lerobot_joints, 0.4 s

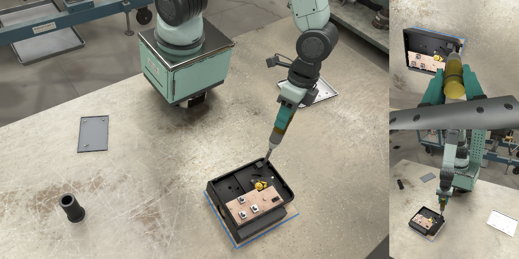R joints -12 23 -2 118 -13 34 5, 428 20 250, 12 -12 -99, -26 96 -14, 33. Camera 662 -489 829, -46 40 -80, 57 82 8
{"j1.pos": -12.1, "j2.pos": 23.4, "j3.pos": -1.8, "j4.pos": 118.3, "j5.pos": -12.7, "j6.pos": 33.9, "j7.pos": 5.4, "grip.pos": 35}

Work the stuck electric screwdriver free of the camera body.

{"j1.pos": -8.3, "j2.pos": 23.4, "j3.pos": 0.3, "j4.pos": 117.5, "j5.pos": -9.3, "j6.pos": 35.1, "j7.pos": 0.9, "grip.pos": 1}
